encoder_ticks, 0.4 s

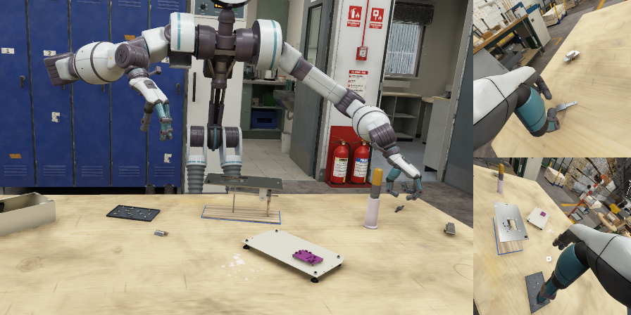R joints 52 69 -35 123 67 -64 15, 601 -298 274, 0 0 -100, 86 50 0, 119, tips 21 -14 152, 30 130 154, 6 130 154. L joints 13 61 -8 99 27 -60 72, 605 620 38, 9 -9 -99, -68 -73 1, 13, tips 24 -35 133, 26 -82 135, 9 -54 93. Torso joints 518. Base. Camera 1966 -312 532, -95 20 -24, 19 98 6
2637,2838,1646,3448,2812,1322,2218,119,21,-14,152,30,130,154,6,130,154,2192,2744,1956,3174,2359,1362,2864,13,24,-35,133,26,-82,135,9,-54,93,518,0,0,2048

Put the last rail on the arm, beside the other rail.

2637,2839,1647,3449,2812,1323,2218,119,21,-13,152,30,130,154,6,130,155,2228,2702,1923,3131,2330,1381,2844,13,24,-35,133,26,-82,135,9,-54,93,518,0,0,2048
